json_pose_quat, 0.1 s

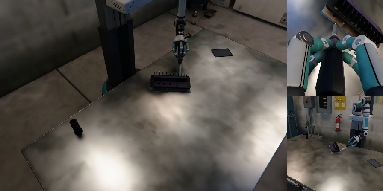R 521 75 101, 54 -62 -57, -83 -49 -26, 26, tips 0 -22 143, 17 -5 144, 9 17 143, -16 17 144, -23 -9 144. Base. Camera 1103 -917 973, -45 47 -76, 73 69 -1
{"arm": {"position": [0.521, 0.075, 0.101], "rotation": [0.122, 0.739, -0.488, 0.448], "gripper": 0.026, "thumb": [0.000, -0.022, 0.143], "index": [0.017, -0.005, 0.144], "middle": [0.009, 0.017, 0.143], "ring": [-0.016, 0.017, 0.144], "little": [-0.023, -0.009, 0.144]}, "base": [0.000, 0.000, 0.000]}

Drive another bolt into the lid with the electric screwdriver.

{"arm": {"position": [0.522, 0.074, 0.100], "gripper": 0.012, "thumb": [-0.002, 0.002, 0.126], "index": [-0.011, 0.007, 0.122], "middle": [-0.004, -0.013, 0.119], "ring": [0.003, -0.017, 0.112], "little": [0.015, 0.007, 0.112]}}
